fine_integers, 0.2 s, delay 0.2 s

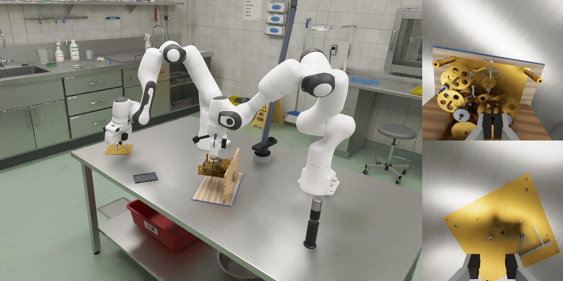R 504 -670 47, 5 -17 -98, -95 -30 1, 30. L 391 -19 163, 2 -6 -100, -80 -60 2, 2. Camera 1508 967 858, -68 -62 -39, -68 73 3
50426,-67038,4714,24434,-17830,2074,3031,39112,-1851,16286,27725,-13756,711,210

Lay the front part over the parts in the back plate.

50432,-67035,4713,24436,-17830,2073,3031,38966,-1505,15338,28495,-13211,1143,45
